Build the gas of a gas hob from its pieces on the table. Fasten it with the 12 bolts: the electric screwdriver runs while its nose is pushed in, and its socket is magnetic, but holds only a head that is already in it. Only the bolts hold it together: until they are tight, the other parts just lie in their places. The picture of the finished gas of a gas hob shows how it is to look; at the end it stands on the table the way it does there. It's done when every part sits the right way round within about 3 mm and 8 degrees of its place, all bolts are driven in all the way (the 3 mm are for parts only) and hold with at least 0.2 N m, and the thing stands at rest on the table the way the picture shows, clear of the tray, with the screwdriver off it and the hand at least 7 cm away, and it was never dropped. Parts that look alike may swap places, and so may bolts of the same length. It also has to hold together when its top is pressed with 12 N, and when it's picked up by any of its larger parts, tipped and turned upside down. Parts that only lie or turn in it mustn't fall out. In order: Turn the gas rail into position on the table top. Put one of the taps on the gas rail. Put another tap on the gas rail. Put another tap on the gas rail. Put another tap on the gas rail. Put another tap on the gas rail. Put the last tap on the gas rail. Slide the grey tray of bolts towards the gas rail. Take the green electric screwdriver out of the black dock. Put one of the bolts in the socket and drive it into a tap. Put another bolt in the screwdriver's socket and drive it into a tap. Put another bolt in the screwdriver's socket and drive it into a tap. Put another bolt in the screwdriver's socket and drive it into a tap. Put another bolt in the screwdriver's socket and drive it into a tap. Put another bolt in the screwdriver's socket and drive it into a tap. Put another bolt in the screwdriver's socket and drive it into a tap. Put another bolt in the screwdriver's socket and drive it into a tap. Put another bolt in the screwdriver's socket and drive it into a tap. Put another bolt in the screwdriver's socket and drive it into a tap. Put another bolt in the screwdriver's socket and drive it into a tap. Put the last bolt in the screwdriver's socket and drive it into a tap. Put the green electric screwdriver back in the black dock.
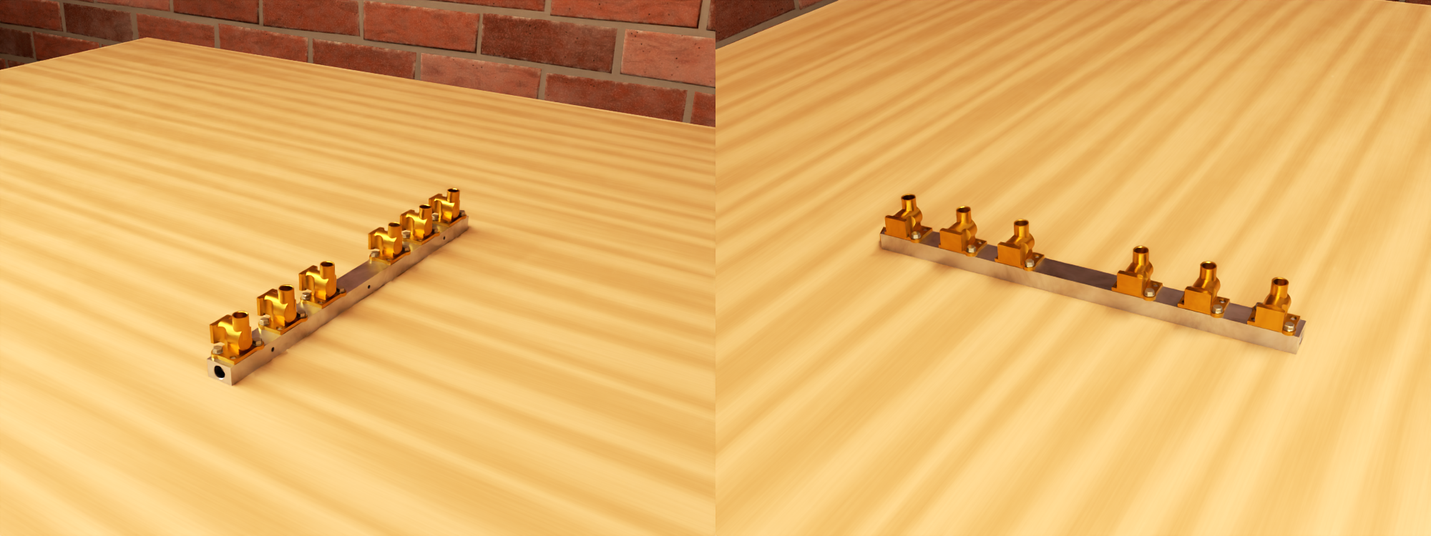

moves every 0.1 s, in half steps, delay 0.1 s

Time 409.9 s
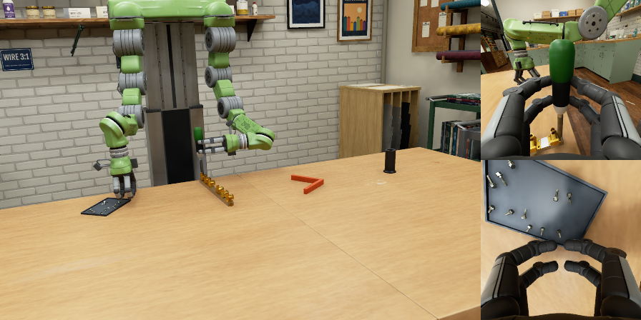C515 R399615589506600499490501600008t518488631i518512630m482512631r482488630e389556666 L458586646402503482482513598022t519519645i518481645m482481645r482519646e486558722

L501494503t499470484
hold
L501498503
L500500504
L500502504
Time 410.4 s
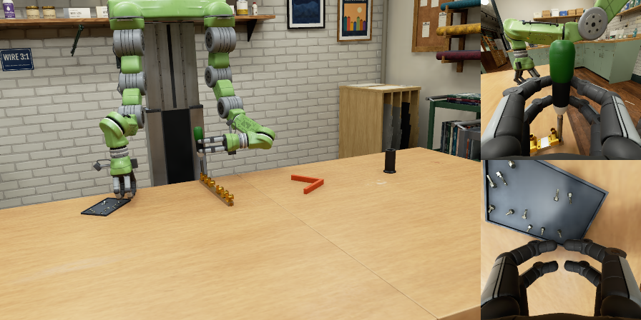C515 R399615589506600499490501600008t518488631i518512630m482512631r482488630e389556666 L458585646402504482482513598022t518519645i518481645m482481645r482519646e486558723

L500502506
L500502504
L504502500m500544472
L503498497
L496498499
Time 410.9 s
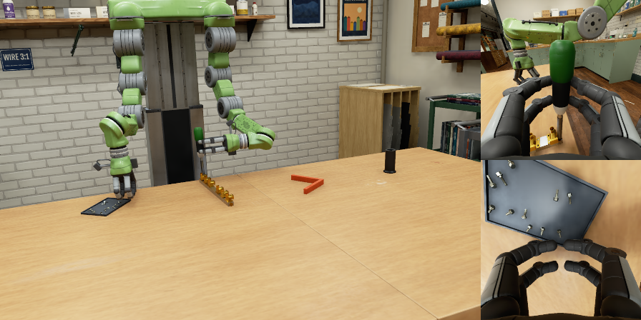C515 R399615589506600499490501600008t518488631i518512630m482512631r482488630e389556666 L459586646402504482482513598022t518519645i518481645m482481645r482519646e486558722

hold
L499500504
L502500505
hold
hold
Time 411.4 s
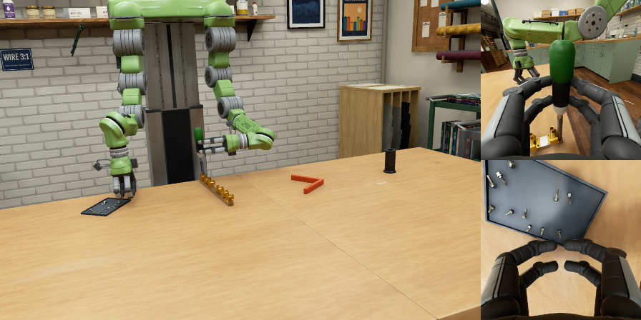C515 R399615589506600499490501600008t518488631i518512630m482512631r482488630e389556666 L458586646402504482482513598022t518519645i518481645m482481645r482519646e486558722

hold
hold
hold
hold
L499498502
hold
hold
hold
hold
Li500544472
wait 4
L501498498504500501500
L503500493507500505500
L504500491509500505500
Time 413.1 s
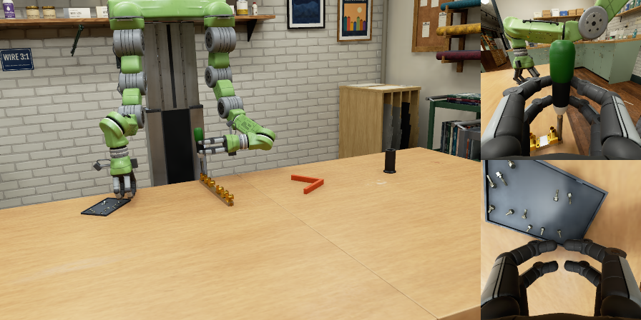C515 R399615589506600499490501600008t518488631i518512630m482512631r482488630e389556666 L459586646402503482482510598022t518519645i518481645m482481645r482519646e486558721

L504500489511500504500
L504500489511500504500
L505500491509500504500r499456473
L503500497506500502500i499544472r499456473e507492488
Li499544472r499456473
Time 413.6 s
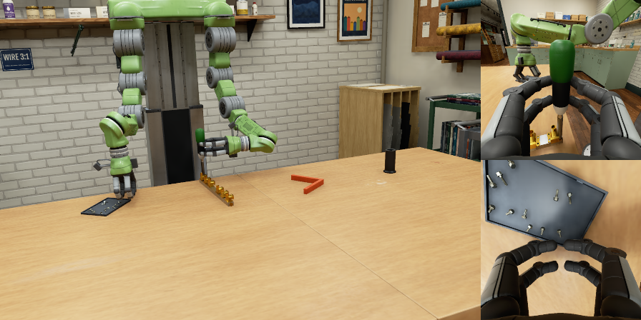C515 R399615589506600499490501600008t518488631i518512630m482512631r482488630e389556666 L460586643402501482482501598022t518519645i518481645m482481645r482519646e488557718

Li499544472r499456473
Li499544472r499456473
Li499544472r499456473
Li499544472r499456473
Li499544472r499456473
Li499544472r499456473
L500506500i499544472r499456473
L500510500i499544472r499456473
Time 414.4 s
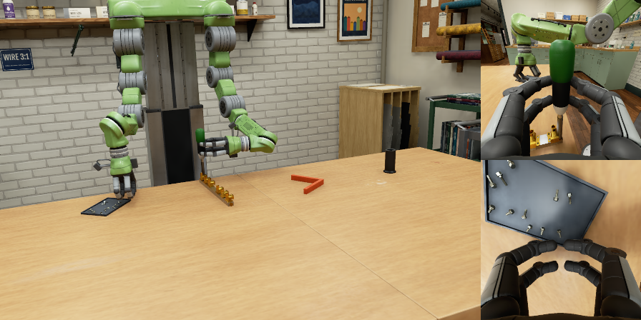C515 R399615589506600499490501600008t518488631i518512630m482512631r482488630e389556666 L460587643402501482482501598022t518519645i518481645m482481645r482519646e489556717

L500510500i499544472m499543473r499456473
L500508500t501469484i499544472m499543473r499456473
L499508502i499544472m499543473r499456473
L501508503i499544471m499543472r499456472
L500508504i499544471m499543472r499456472
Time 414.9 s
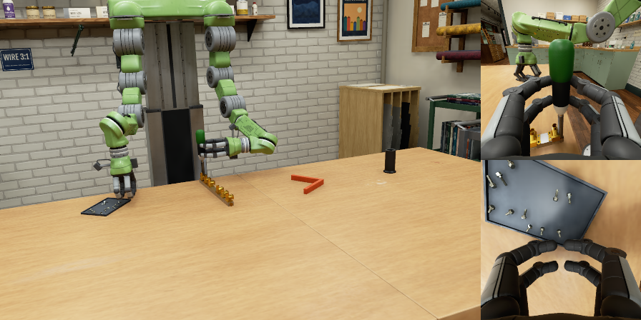C515 R399615589506600499490501600008t518488631i518512630m482512631r482488630e389556666 L460588642402501482482501598022t519519645i518481645m482482645r482519646e489556716

Li499544471m499543472r499456472
Lt499470484i499544472m499543473
L499508504i499544472m499543473
Li499544472m499543473
L499508504r499456472
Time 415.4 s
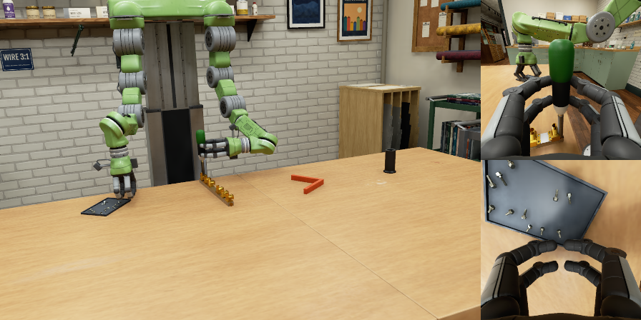C515 R399615589506600499490501600008t518488631i518512630m482512631r482488630e389556666 L460588642402501482482501598022t519519645i518481645m482481645r482519646e489556716

hold
L499510504
hold
L499510504
hold
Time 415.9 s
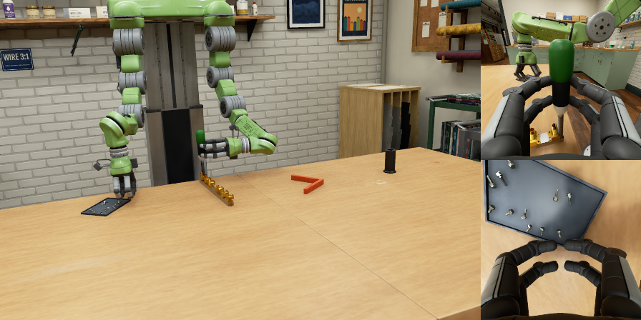C515 R399615589506600499490501600008t518488631i518512630m482512631r482488630e389556666 L460588642402501482482501598022t519519645i518481645m482481645r482519646e489556716

L499510504
hold
L499510504
hold
hold
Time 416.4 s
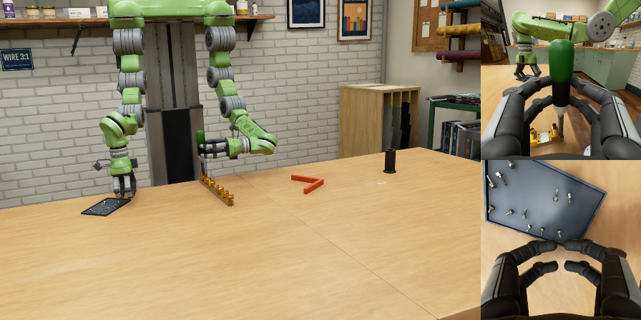C515 R399615589506600499490501600008t518488631i518512630m482512631r482488630e389556666 L460588642402501482482501598022t519519645i518481645m482482645r482519646e489556716

hold
hold
hold
hold
hold
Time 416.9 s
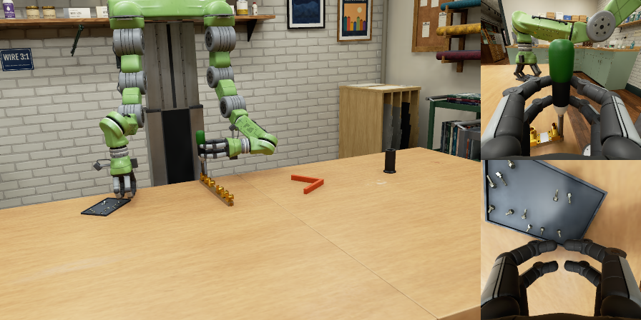C515 R399615589506600499490501600008t518488631i518512630m482512631r482488630e389556666 L460588642402501482482501598022t519519645i518481645m482482645r482519646e489557716

hold
L500508504
hold
hold
hold
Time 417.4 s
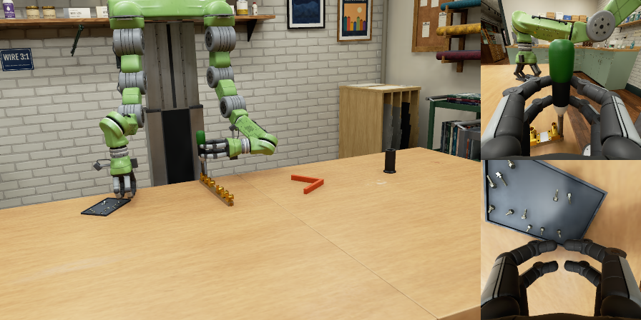C515 R399615589506600499490501600008t518488631i518512630m482512631r482488630e389556666 L460589642402501482482501598022t519519645i518481645m482481645r482519646e489557716

hold
hold
hold
L499506504
Lt500468482i500542475m500541476r500454470
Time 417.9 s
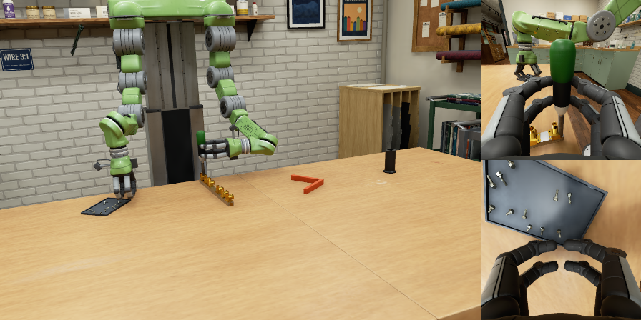C515 R399615589506600499490501600008t518488631i518512630m482512631r482488630e389556666 L460589642402501481481501598022t519521646i518483643m482483643r482521647e489557716

Li500538479m500538479
Lt500466481i500539478r500452468
Li500541475m500541476r500453469
Lt499470484i500544472m500543473r500455472
Li500545471m500544472r500456472
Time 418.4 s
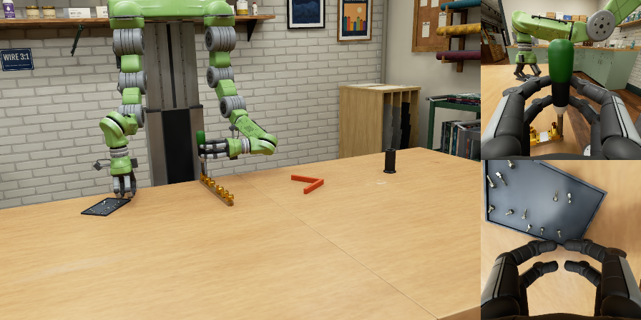C515 R399615589506600499490501600008t518488631i518512630m482512631r482488630e389556666 L460589643402501482482501598022t519518644i518480646m482481646r482519645e489557716

hold
hold
hold
hold
hold
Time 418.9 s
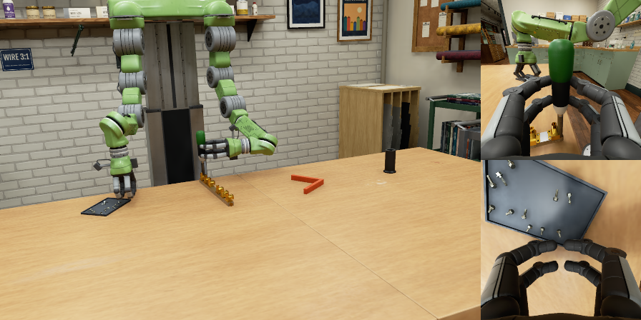C515 R399615589506600499490501600008t518488631i518512631m482512631r482488630e389556666 L460589643402501482482501598022t519518644i518481646m482481646r482519645e489557716

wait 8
L499504504
L499498504
L498494506494500498500
L494496510489500496500
L490500520481500493500
L487502527474500490500i500545470
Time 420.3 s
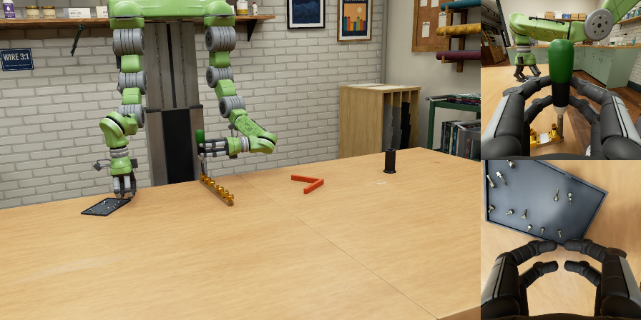C515 R399615589506600499490501600008t518488631i518512630m482512631r482488630e389556666 L459588644402503482482508598022t518519645i518481646m482481645r482519645e487557719

L486504531469500486500
L485506533469500486500
L488508530472502489500
L492508521478502491500
L495500513485500494500r500457473
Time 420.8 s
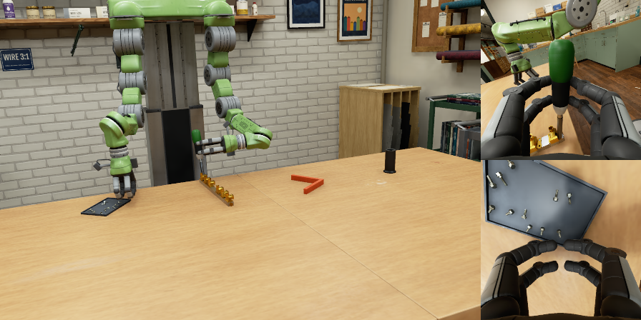C515 R399615589506600499490501600008t518488631i518512630m482512631r482488630e389556666 L456589651402508481484531594022t518519645i518481646m482481646r482519645e483558727

L497486507
L498468499
L499450485501496503500m500544471
L500448468502490505500
L501462449506484507500
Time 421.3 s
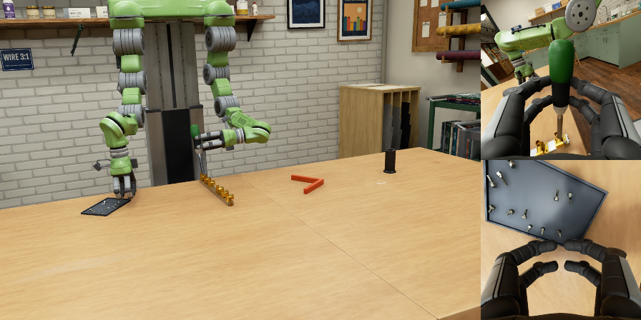C515 R399615589506600499490501600008t518488631i518512630m482512631r482488630e389556666 L456582649403509478482534592022t518519645i518481645m482481646r482519645e482558730

L500474434507478509500
L502478428509476510500
L505476427509476510500
L506474425510476508500
L504474424508476507500
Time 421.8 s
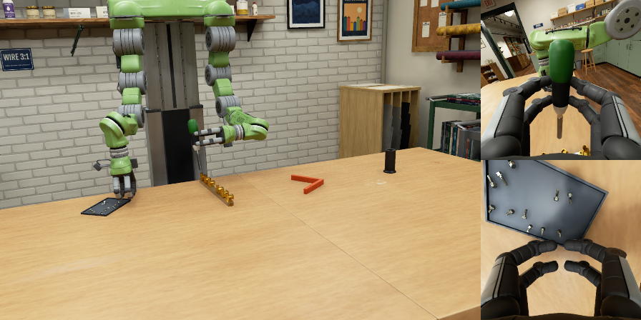C515 R399615589506600499490501600008t518488631i518512630m482512631r482488630e389556666 L456575631408503461463525589022t518519645i518481645m482481646r482519645e483557726

L504474424508474507500
L506474425509474510500
L506474423509474510500
L505476420510474508500
L503476422510476508500t501471485
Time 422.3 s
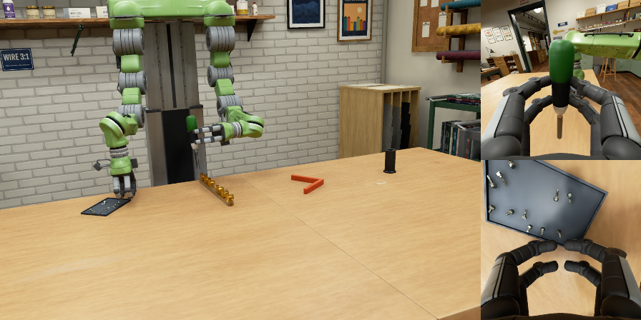C515 R399615589506600499490501600008t518488631i518512630m482512631r482488630e389556666 L458568607419501441441513580022t518519645i518481645m482481646r482519645e485556717

L501476425508476507500
L503476432508476507500
L503478443508478507500
L502480451506482507500
L500486461505486504500t500471485
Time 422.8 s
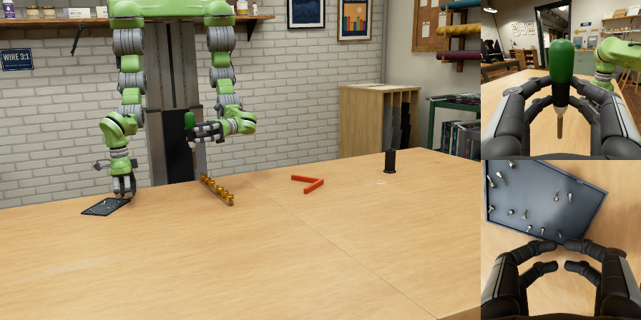C515 R399615589506600499490501600008t518488631i518512630m482512631r482488630e389556666 L458564591430500428428504570022t519519645i518481645m482481645r482519645e485554711

L500488472503490503500
L499490485
L500494494
L500496500500498500500
hold
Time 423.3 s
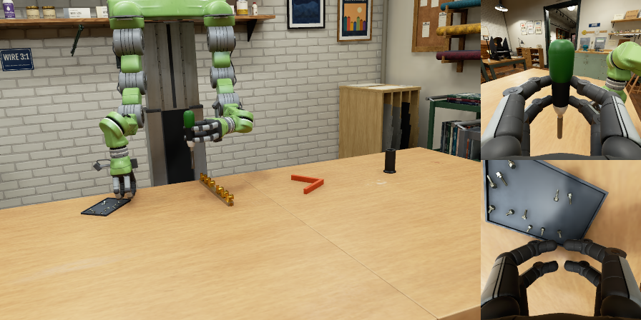C515 R399615589506600499490501600008t518488631i518512630m482512631r482488630e389556666 L458562585434500424424501566022t519519645i518481645m482481645r482519645e484553708

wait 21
Li500545469
hold
hold
hold
hold
hold
hold
hold
hold
hold
hold
hold
hold
hold
Lm500545470
hold
hold
hold
hold
hold
hold
hold
hold
Lt500471486
hold
hold
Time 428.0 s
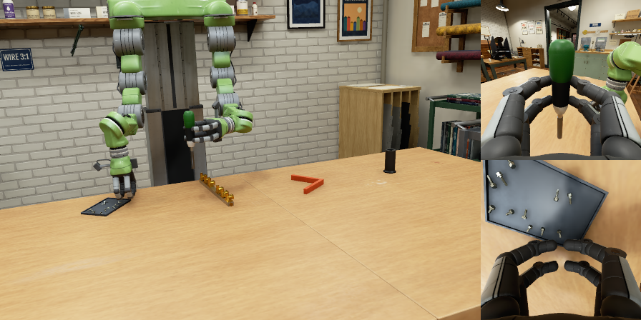C515 R399615589506600499490501600008t518488631i518512630m482512631r482488630e389556666 L458562585435501424424501565022t519519645i518481645m482481645r482519645e484553708

hold
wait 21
R499502502
R495510502
R493516502
R495520502
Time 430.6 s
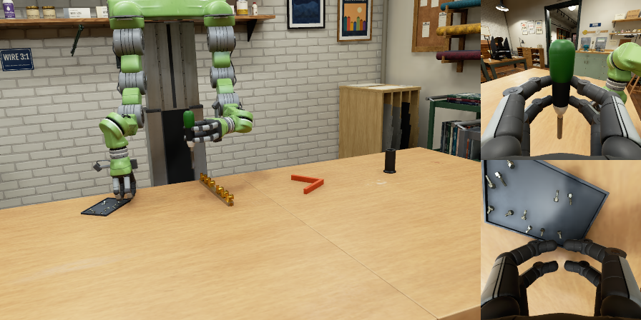C515 R399616589506600499490501600008t518488631i518512630m482512631r482488630e389556666 L458562585435501424424501565022t519519645i518481645m482481645r482519645e484553708

R497518501
R497516501
R499510502
R499510504
Rt500504501i500497501m500495500r500505500
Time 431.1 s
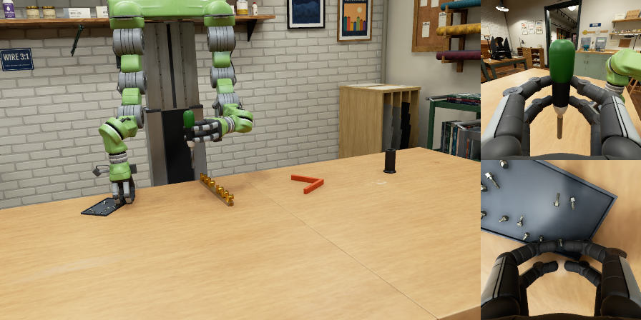C515 R398620588506600499490501600006t518489629i518511629m482512631r482488630e389556666 L458562585435500424424501565022t519519645i518481645m482481645r482519645e484553708

hold
Rm500495500r500505500
R500508504t500502502i500497502m500495500r500505500 Lr500457474
Rt500502502
Rt500497502i500502502m500499500r500501500
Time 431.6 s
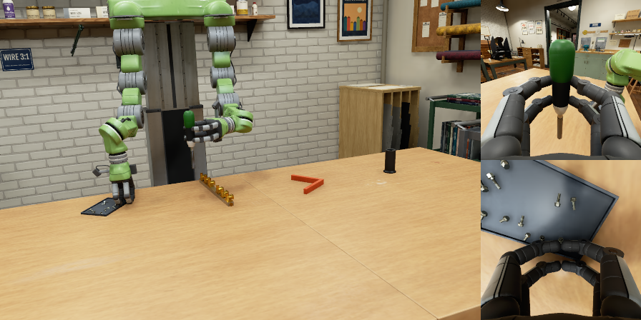C515 R398620588505600499490502600000t518493629i518508629m482507631r482493631e389556666 L458562585435501424424501565022t519519645i518481645m482481645r482519645e484553708

R500506506t500499500i500499499m500496497r500503497 Li500544470r500456473
R500500506t500501499i500496498m500493495r500506496 Lt500470485m500544471
R502492505t500502499r500507495
R503480503t500503499i500495499m500493496r500507496
R502472501t500504498i500494497m500492495r500508495
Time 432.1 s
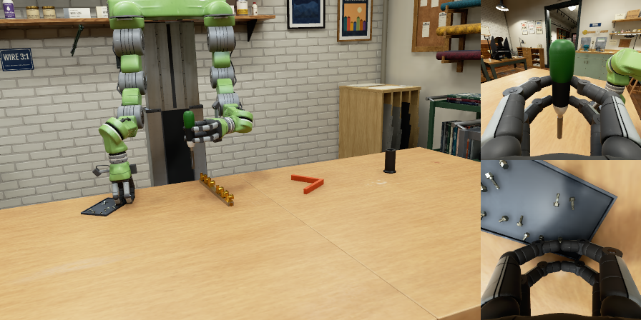C515 R398620589505600499490501600000t518493629i518507629m482506630r482494630e389556666 L458562585435501424424501565022t518519645i518481645m482481645r482519646e484553708

R501474503m500491495
R501480503t500505497r500509495
hold
R500496500
hold
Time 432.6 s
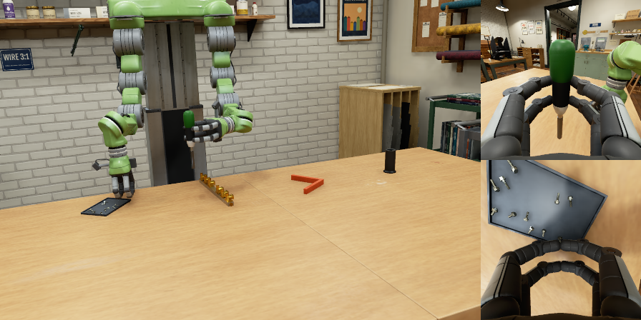C515 R398615589506600499490501600000t518493630i518507629m482505630r482494630e389555666 L458562585435501424424501565022t518519645i518481645m482481645r482519646e484553708

hold
hold
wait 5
R501494503
R501484503501502498500
R504476501501508496500
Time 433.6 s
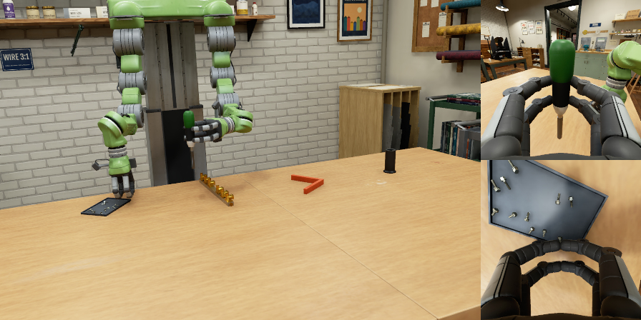C515 R399614588506600499490501600000t518493630i518507629m482505630r482494630e389555666 L458562585435501424424501565022t518519645i518481645m482481645r482519646e484553708

R508480501503520493500
R514488503503530486500
R516494502504534484500
R516496502504534484500
R514496501504534484500
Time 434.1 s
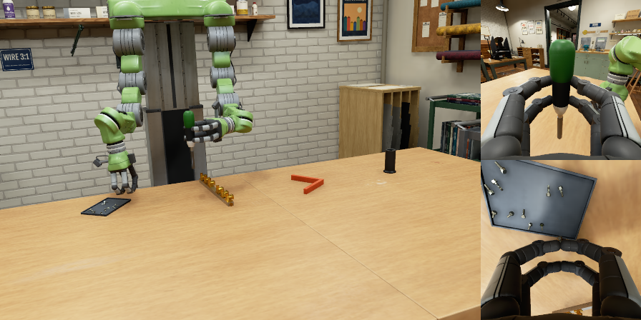C515 R401611588514599500510499600000t518493630i518507629m482505630r482494630e388554665 L458562585435501424424501565022t518519645i518481645m482481645r482519646e484553708

R514494501504536484500
R516494502504536484500
R520494504504534484500
R520494504504534484500
R519496505507534483500
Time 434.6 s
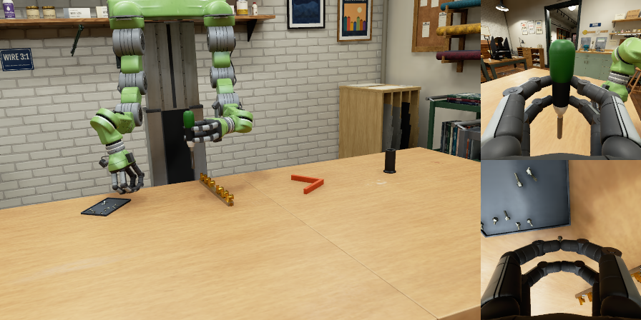C515 R406610588528596497540492591000t518493630i518507629m482505630r482494630e387554667 L458562585435501424424501565022t518519645i518481645m482481645r482519646e484553708

R516496502507534483500
R514498501507532483500
R514498501508532484500
R516496502509532482500
R518494503509532482500
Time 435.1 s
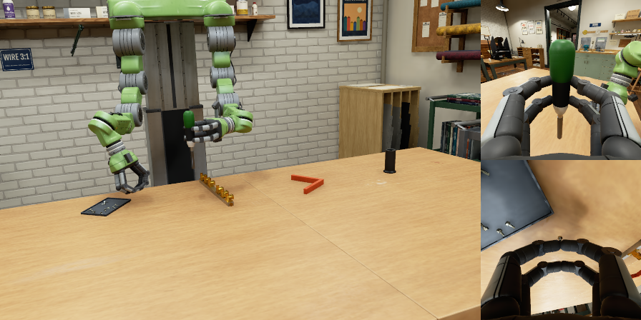C515 R411609588541591492565477572000t518493630i518507629m482505630r482494630e386555670 L458562585435501424424501565022t518519645i518481645m482481645r482519646e484553708

R518496503511532483500
R517496500511532483500
R516498502512532481500
R517498505514530482500
R517498505514530480500
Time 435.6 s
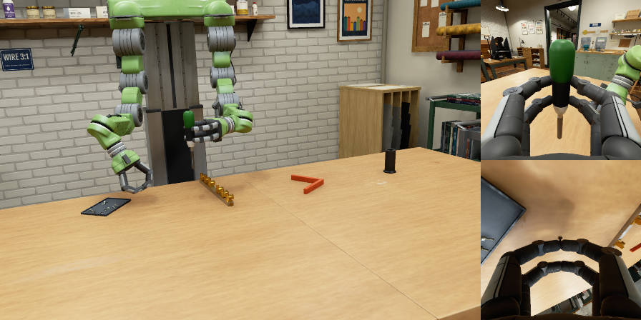C515 R416609588553584488577458548000t518493630i518507629m482505630r482494630e386555673 L458562585435501424424501565022t518519645i518481645m482481645r482519646e484553708

R516496502514528480500
R519496501516528481500
R520496499516528481500
R519496501516528481500
R517496500517526479500
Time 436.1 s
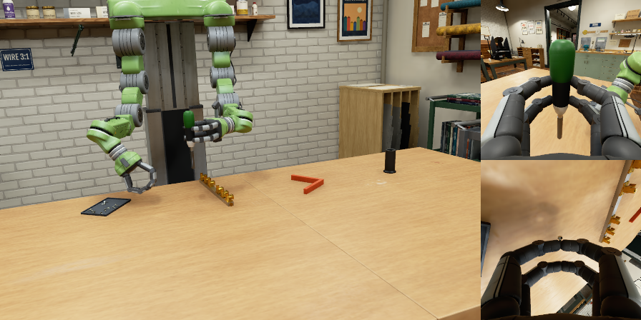C515 R421608588563576485577440520000t518493630i518507629m482505630r482494630e385556675 L458562585435501424424501565022t518519645i518481645m482481645r482519646e484553708

R516496502519526479500
R516496502519526479500
R518496503519524479500
R518496503521524480500
R518496503521524478500
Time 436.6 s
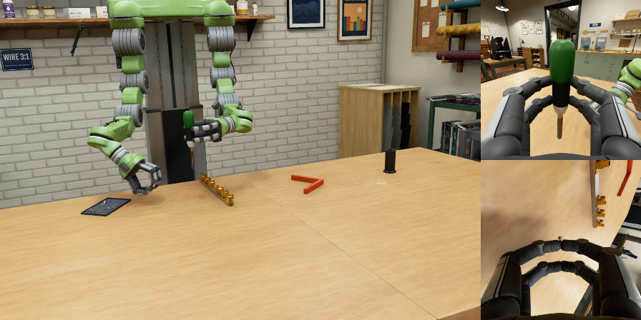C515 R425607587572567482568426494000t518493630i518507629m482505630r482494630e385556676 L458562585435501424424501565022t518519645i518481645m482481645r482519646e484553708

R516496502521522478500
R516496502521520478500
R516496502521520478500
R516498502524520477500
R516498502524520477500
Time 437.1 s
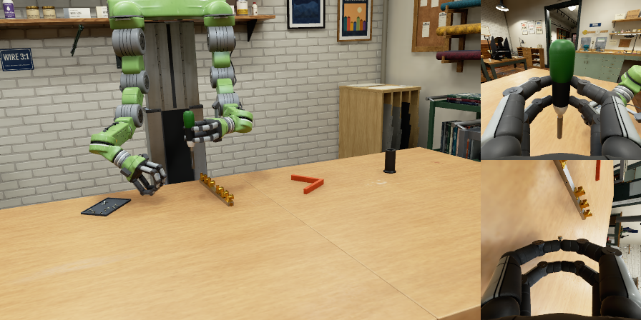C515 R430606587580557479548419466000t518493630i518507629m482505630r482494630e385556676 L458562585435501424424501565022t518519645i518481645m482481645r482519646e484553708

R516496502524520477500
R517496505524518477500
R518496503524516477500
R518498503526516478500
R519498501527514476500
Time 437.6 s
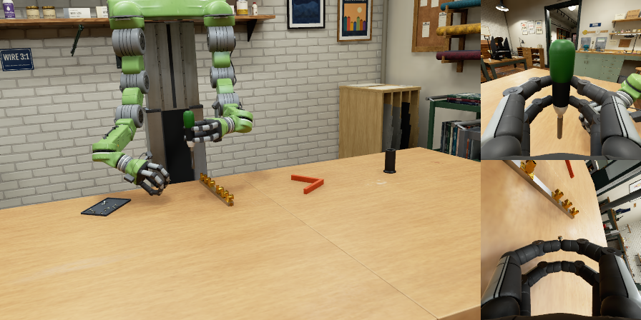C515 R435606587586544476524422442000t518493630i518507629m482505630r482494630e385557677 L458562585435501424424501565022t518519645i518481645m482481645r482519646e484553708

R519498501527514476500
R517496500526514478500
R519496501526512478500
R518496503527510476500
R518496503527510476500 Li499544471
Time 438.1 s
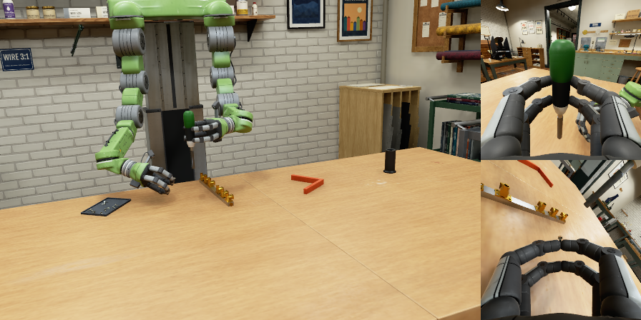C515 R440605587591532475500437423000t518493630i518507629m482505630r482494630e386557675 L458562585435501424424501565022t518519645i518481645m482481645r482519646e484553708

R516496502527510476500
R517496500528508477500
R519496501528508477500
R519498501527508476500
R518498503527508474500
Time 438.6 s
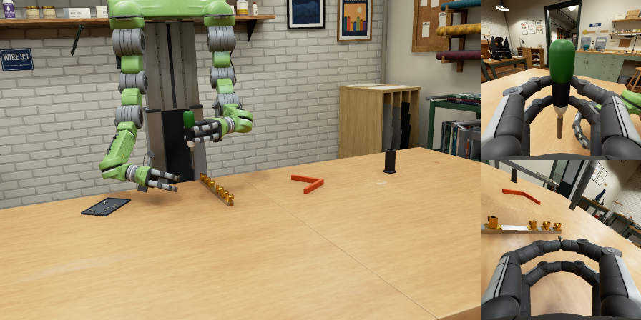C515 R445604587595518473482461410000t518493630i518507629m482505630r482494630e386557672 L458562585435501424424501565022t518519645i518481645m482481645r482519646e484553708

R517498505529506475500
R519498505528506477500
R523496502527508476500
R529492498523506479500
R536490497516504487500
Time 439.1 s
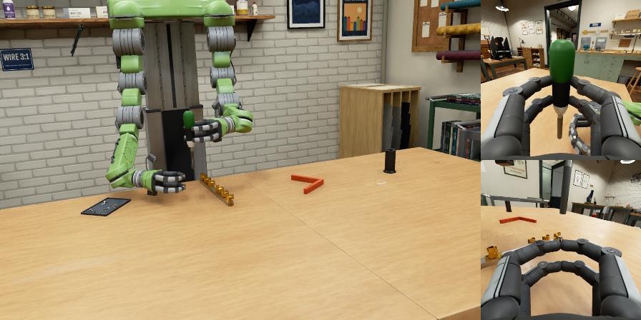C515 R450603587595504470471490405000t518493630i518507629m482505630r482494630e388557670 L458562585435501424424501565022t518519645i518481645m482481645r482519646e484553708

R539488494507502494500
R532490495 Lr499456473
R521492495 Lr499456473
R511496498500500500500 Lr499456473
Lr499456473
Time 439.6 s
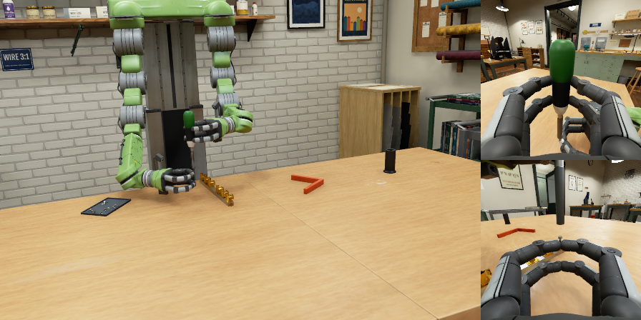C515 R458601585595500469469499405000t518494630i518507629m482505630r482494630e391557668 L458562585435501424424501565022t518519645i518481645m482481645r482519646e484553708

R499498502t500504498 Lr499456473
Lr499456473
Ri500493496 Li499544471r499456473
Li499544471r499456473
Li499544471r499456473
Li499544471m499544471r499456473
Li499544471m499544471r499456473
Li499544471m499544471r499456473
Li499544471m499544471r499456473
Li499544471m499544471r499456473
R499494502 Li499544471m499544471r499456473
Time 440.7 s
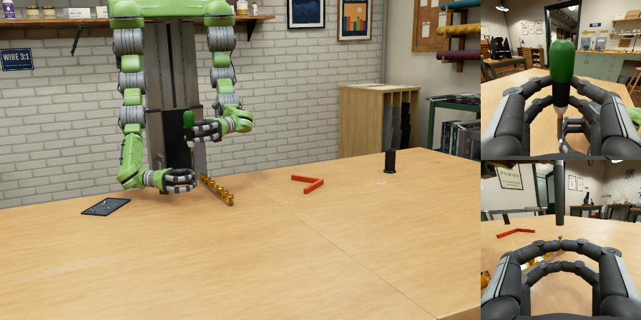C515 R459601585595500468468499405000t518494630i518507630m482505630r482494630e391557667 L458562585435501424424501565022t518519645i518481645m482481645r482519646e484553708

R502486501 Li499544471m499544471r499456473
R502482501 Li499544471m499544471r499456473
R504484501 Li499544471m499544471r499456473
R501484503 Li499544471m499544471r499456473
R501488503 Li499544471m499544471r499456473
